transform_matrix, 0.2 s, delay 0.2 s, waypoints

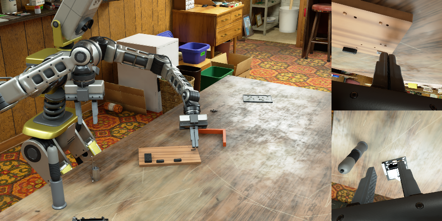R 341 -432 301, 0 0 -100, 95 32 0, 36. L 570 -10 43, 27 -65 -71, 92 39 0, 1. Base. Camera 986 -1554 853, -30 87 -38, 95 32 -2
right matrix: -0.316 0.949 0.000 0.341 0.949 0.316 -0.002 -0.432 -0.002 0.000 -1.000 0.301; gripper: 0.036
left matrix: -0.277 0.921 0.272 0.570 0.651 0.389 -0.652 -0.010 -0.707 -0.004 -0.707 0.043; gripper: 0.001
base: 0.000 0.000 0.000

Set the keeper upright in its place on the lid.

right matrix: -0.321 0.947 -0.001 0.341 0.947 0.321 -0.002 -0.431 -0.002 -0.001 -1.000 0.302
left matrix: -0.277 0.921 0.273 0.569 0.651 0.389 -0.652 -0.009 -0.707 -0.004 -0.707 0.036; gripper: 0.000
base: -0.001 0.000 0.000
